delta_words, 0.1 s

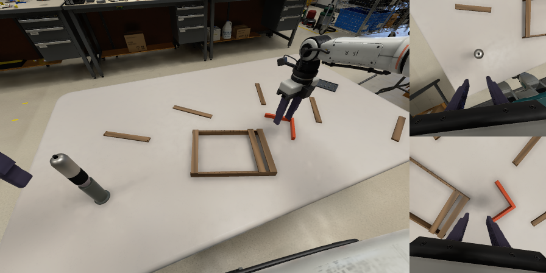R 309 438 490, 0 100 -1, 89 1 47, 52. L -353 264 137, 0 100 0, 100 0 5, 52. Base. Head -13 48. Camera 547, 0 74 67, 100 0 0

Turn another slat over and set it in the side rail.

R left 15 away 7 ccw 1 L left 7 near 9 ccw 1 B500500560
